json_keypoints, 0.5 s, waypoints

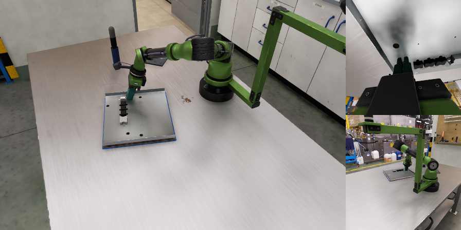R 403 -110 31, 33 -10 -94, 30 95 0, 6. Camera 634 802 752, -33 -66 -67, -90 44 0
{"arm": {"points": [363.8, -97.1, 143.4, 399.0, -122.1, 30.7, 406.9, -97.3, 30.7]}}

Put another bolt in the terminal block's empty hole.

{"arm": {"points": [364.6, -100.2, 153.8, 396.9, -131.6, 40.7, 409.0, -92.3, 40.7]}}
